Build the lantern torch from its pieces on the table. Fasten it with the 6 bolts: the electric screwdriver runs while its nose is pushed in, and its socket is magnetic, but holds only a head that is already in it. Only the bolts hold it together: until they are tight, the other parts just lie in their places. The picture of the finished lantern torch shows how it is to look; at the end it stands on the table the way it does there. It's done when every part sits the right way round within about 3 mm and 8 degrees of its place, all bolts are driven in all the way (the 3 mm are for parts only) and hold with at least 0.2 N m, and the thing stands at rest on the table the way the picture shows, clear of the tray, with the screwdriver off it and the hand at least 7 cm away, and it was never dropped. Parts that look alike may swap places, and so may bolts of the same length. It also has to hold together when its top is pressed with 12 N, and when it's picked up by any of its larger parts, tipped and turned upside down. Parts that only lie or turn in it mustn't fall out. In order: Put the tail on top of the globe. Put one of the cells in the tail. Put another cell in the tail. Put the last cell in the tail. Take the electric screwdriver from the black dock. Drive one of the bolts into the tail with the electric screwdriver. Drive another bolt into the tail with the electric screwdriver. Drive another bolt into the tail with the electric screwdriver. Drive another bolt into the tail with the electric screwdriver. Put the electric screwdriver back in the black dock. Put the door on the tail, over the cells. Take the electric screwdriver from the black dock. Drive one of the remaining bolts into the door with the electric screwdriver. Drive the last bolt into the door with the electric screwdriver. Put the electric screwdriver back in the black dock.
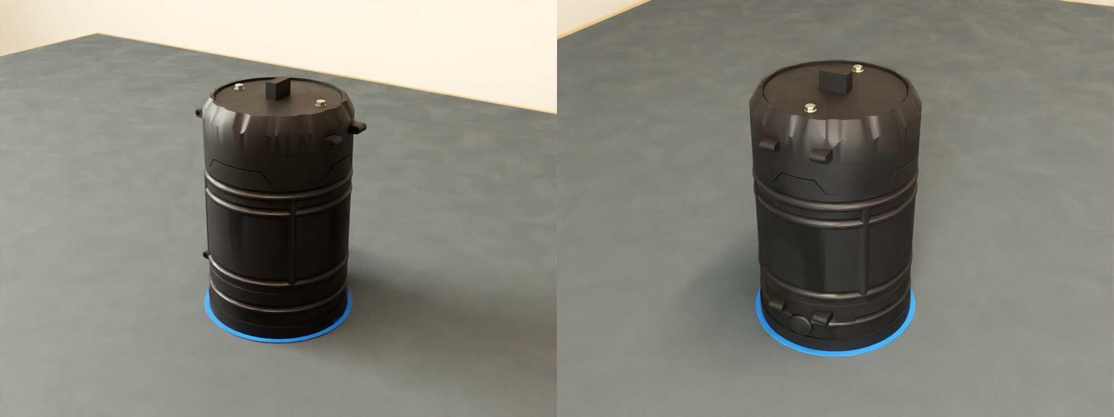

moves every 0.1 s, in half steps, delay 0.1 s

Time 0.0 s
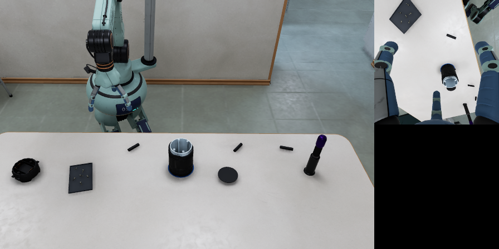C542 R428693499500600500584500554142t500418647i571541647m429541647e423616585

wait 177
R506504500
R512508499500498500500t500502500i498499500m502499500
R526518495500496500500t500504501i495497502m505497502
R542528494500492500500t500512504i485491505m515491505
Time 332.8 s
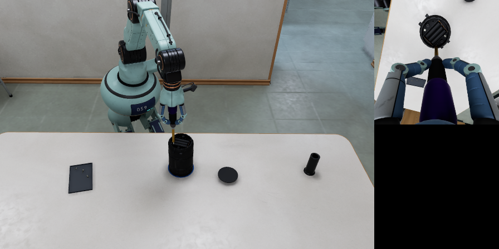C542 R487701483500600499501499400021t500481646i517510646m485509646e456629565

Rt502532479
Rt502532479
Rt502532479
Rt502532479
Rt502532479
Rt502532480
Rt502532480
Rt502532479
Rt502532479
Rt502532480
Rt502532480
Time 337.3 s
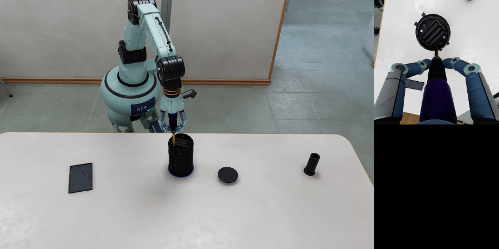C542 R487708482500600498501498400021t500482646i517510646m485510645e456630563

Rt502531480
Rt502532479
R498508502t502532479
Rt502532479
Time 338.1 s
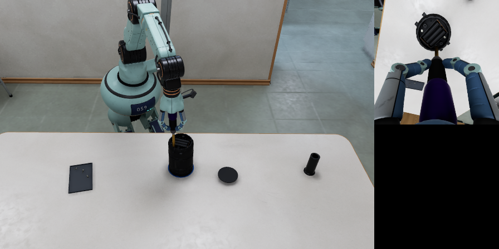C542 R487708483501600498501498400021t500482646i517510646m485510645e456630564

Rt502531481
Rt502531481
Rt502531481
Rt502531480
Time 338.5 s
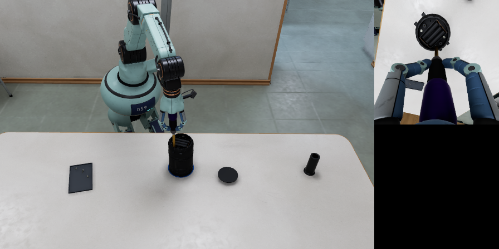C542 R487708482501600498501498400021t500481646i517510646m486510645e456630563

Rt502531480m529481477
Rt502531480
R500508500t502531480
Rt502531480
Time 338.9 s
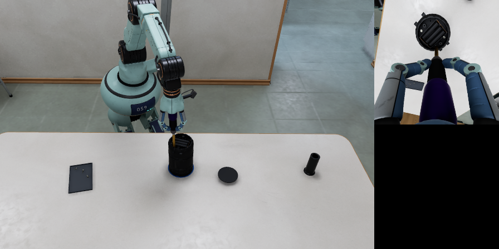C542 R487708482501600498501498400021t500481646i517510646m485509645e456630563

R502510502t502531480
R502510504t502531480
R502508504502500502500t502531480
R500508504t502531480
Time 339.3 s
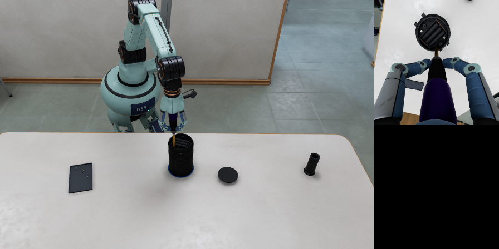C542 R487709482500600498501498400021t500481646i517510646m485509645e456630564

R498508504t502531480
R494508502t502531480
R494504500t502532479
R494504498t502531480
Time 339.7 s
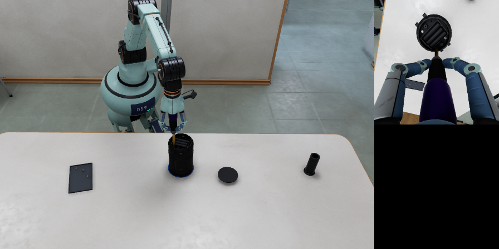C542 R487709483500600498501498400021t500481646i517510646m485509645e456630564

R496506496t502531480
R500506494t502531480
R502506494t502531480
R504506498t502531480i463475464
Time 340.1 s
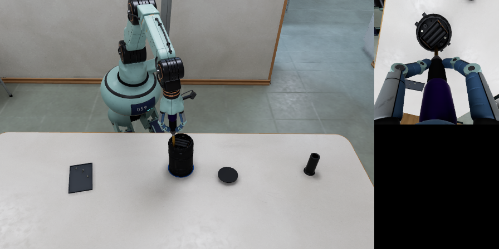C542 R487710482501600499501499400021t500481646i517510646m485509645e456631563

R504506500t502532480i462475463
R502508502t502532480
R502508504t502532480
Rt502531480i463474464
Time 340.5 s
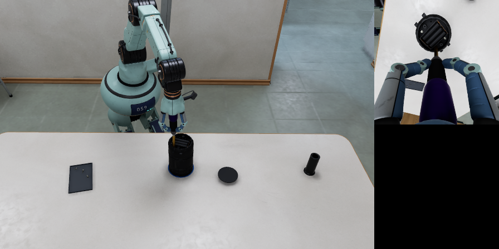C542 R487710482500600499501499400021t500481646i517510646m485509645e457631563

Rt502532479m530482477
Rt502532479
Rt502532480
Rt502531480
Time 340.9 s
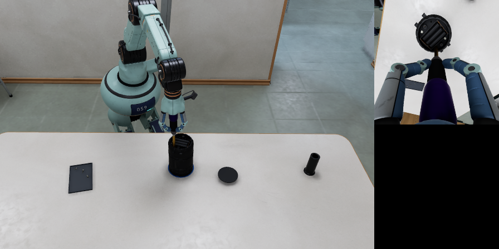C542 R487710483500600498501498400021t500481646i517510646m485509645e457631563

Rt502531480
R498512500t502532480m529483478
R496520500t502532480
R498524500t502532480i464474465
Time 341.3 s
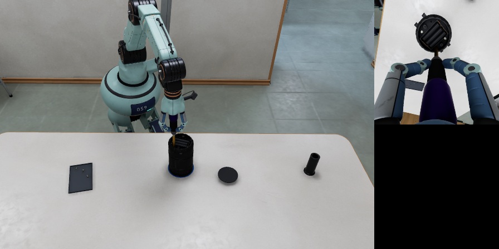C542 R487710483500600498501498400021t500481646i517510646m485509645e457631563

R498526498t502531480
R498530498i463478468m535479469
R500532498t500532479
R500532498
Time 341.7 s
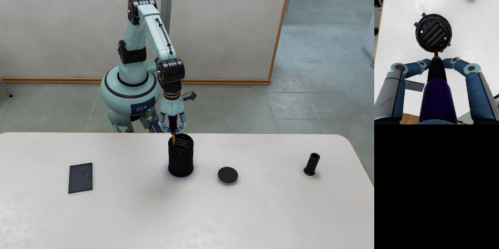C542 R487711483500600498501498400021t500481646i517510646m485509645e457631563

hold
hold
hold
hold
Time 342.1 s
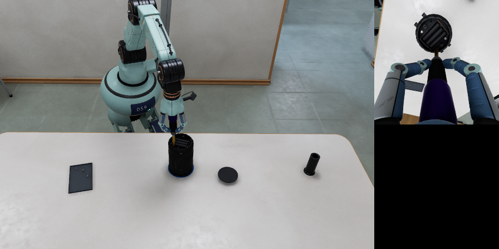C542 R487711483500600498501498400021t500481645i517511646m485509645e457631563

hold
hold
R500532498
hold
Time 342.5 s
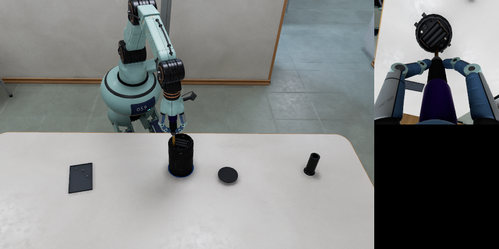C542 R487711483500600498501498400021t500481645i517511646m485509645e457631563

R500530498
hold
R500530498
hold
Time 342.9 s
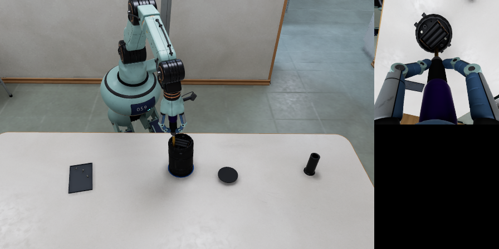C542 R487712483500600498501498400021t500481645i517511646m485509645e457631563

R500532498
hold
hold
Rt500531480
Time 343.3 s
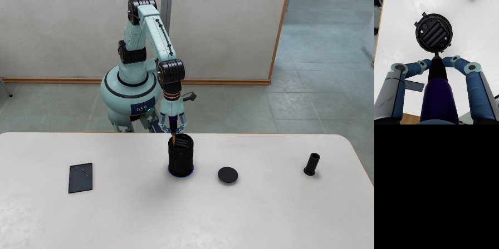C542 R487712483500600498502498400022t500482645i521507646m490513644e457631563

hold
Rm528474471
hold
hold
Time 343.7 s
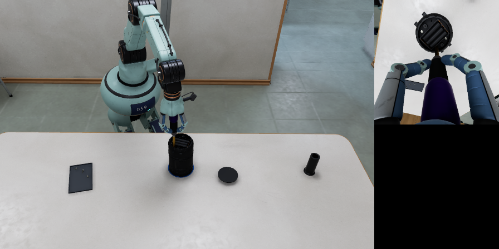C542 R487712483500600498502498400022t500482645i522505646m492514644e457631563

hold
hold
hold
hold
hold
hold
hold
R502532498
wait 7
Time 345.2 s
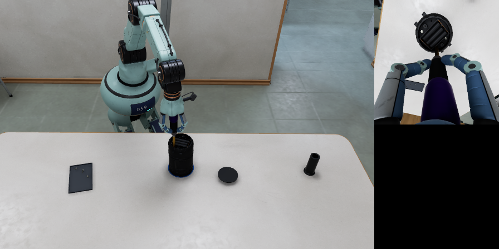C542 R487712483500600498501498400022t500482645i522505646m492514644e457631563

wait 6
Rt500519491i473489486m518485487
Rt500502499i497499499m502498499
Rt500498500i501501500m499501500
Rt500496500i503502500m497502500
Rt500491500i506506500m489504500
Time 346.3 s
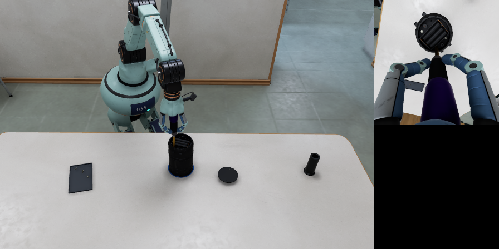C542 R487712483500600498501498400026t500480646i524506646m491515645e457631563

R500532498t500489500i506508500m485504501
Rt500492501i502508501m485500502
Rt500497501m491498502
R502532498502500500500
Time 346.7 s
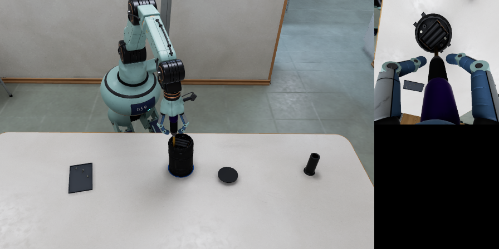C542 R487712483500600498501498400043t500470646i529511646m480519645e457631563

R504532498502500496500i499501500
R504532498502500494500t500505500i495498500m503497500
Rt500505500
Rt500505500i495498500m504497500
